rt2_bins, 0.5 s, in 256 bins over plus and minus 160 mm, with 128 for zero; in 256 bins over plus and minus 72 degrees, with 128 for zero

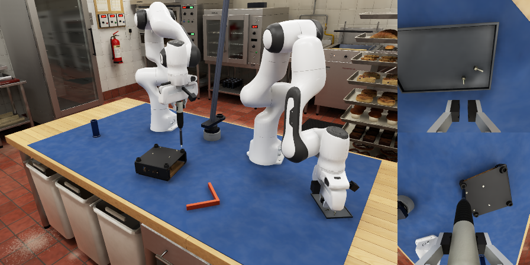R 338 59 300, 0 -2 -100, 98 -17 0, 30. L 303 718 45, 0 0 -100, 81 59 0, 10. Camera 1257 891 717, -72 -57 -40, -61 79 -3

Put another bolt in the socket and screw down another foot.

0 129 132 113 128 128 128 255 128 128 128 128 128 128 222
